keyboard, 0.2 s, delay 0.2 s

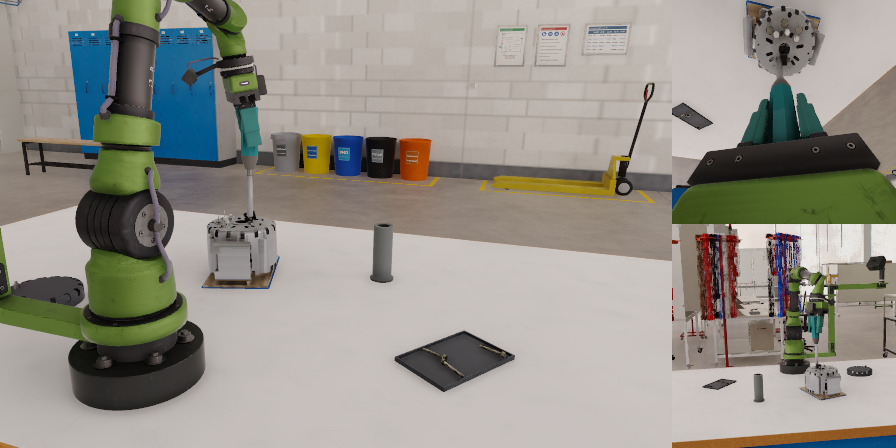R -165 103 1016, 16 98 10, -35 -4 94, 36. Camera 383, 0 26 97, 100 -1 0

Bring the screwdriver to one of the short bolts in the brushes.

> r1 x10
